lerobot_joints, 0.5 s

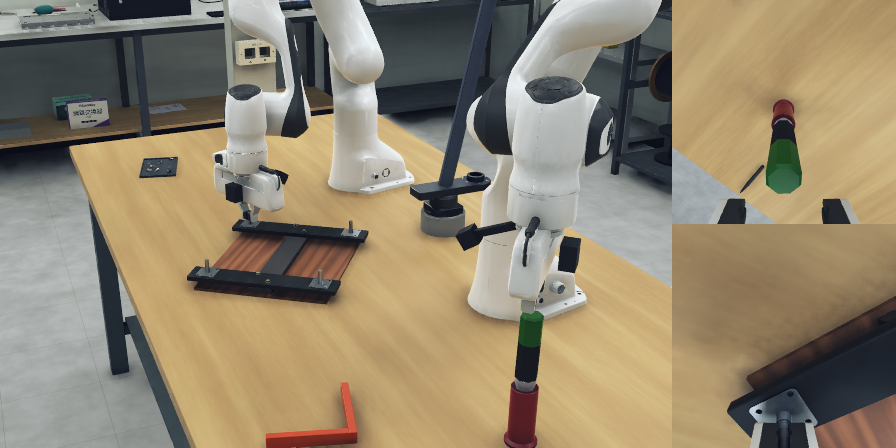R joints -11 21 34 150 -44 17 41, 410 -143 50, 1 1 -100, -39 92 0, 7. L joints 4 -29 -65 146 -33 52 -81, 270 735 242, 1 -1 -100, -70 -71 0, 50. Camera 908 1616 789, -34 -86 -39, -93 38 -1
{"right_j1.pos": -11.3, "right_j2.pos": 20.6, "right_j3.pos": 34.3, "right_j4.pos": 150.0, "right_j5.pos": -43.6, "right_j6.pos": 16.5, "right_j7.pos": 40.9, "right_grip.pos": 9, "left_j1.pos": 4.0, "left_j2.pos": -28.9, "left_j3.pos": -65.0, "left_j4.pos": 145.8, "left_j5.pos": -32.6, "left_j6.pos": 52.2, "left_j7.pos": -81.0, "left_grip.pos": 62}

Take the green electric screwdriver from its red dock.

{"right_j1.pos": -11.0, "right_j2.pos": 20.8, "right_j3.pos": 34.0, "right_j4.pos": 150.0, "right_j5.pos": -43.9, "right_j6.pos": 16.4, "right_j7.pos": 41.1, "right_grip.pos": 0, "left_j1.pos": 9.0, "left_j2.pos": -23.9, "left_j3.pos": -72.4, "left_j4.pos": 148.1, "left_j5.pos": -31.5, "left_j6.pos": 43.9, "left_j7.pos": -82.3, "left_grip.pos": 62}
